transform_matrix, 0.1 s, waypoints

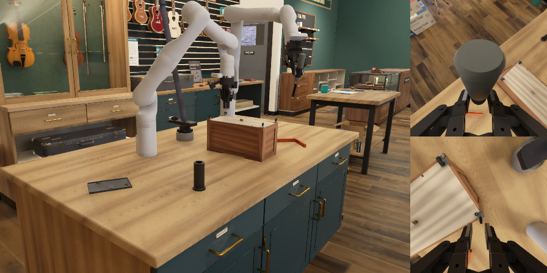R 241 62 221, 0 0 -100, -87 50 0, 23. L 563 193 400, 38 -30 -88, -63 -77 0, 30. Camera 1226 -1304 464, -62 75 -24, 77 64 1
right matrix: -0.497 -0.868 0.004 0.241 -0.868 0.497 -0.003 0.062 0.001 -0.005 -1.000 0.221; gripper: 0.023
left matrix: 0.675 -0.634 0.376 0.563 -0.557 -0.773 -0.304 0.193 0.484 -0.004 -0.875 0.400; gripper: 0.030

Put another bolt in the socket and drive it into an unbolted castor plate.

right matrix: -0.427 -0.904 0.004 0.240 -0.904 0.427 -0.003 0.065 0.001 -0.005 -1.000 0.210; gripper: 0.026
left matrix: 0.665 -0.645 0.377 0.563 -0.564 -0.764 -0.312 0.193 0.489 -0.005 -0.872 0.401; gripper: 0.000
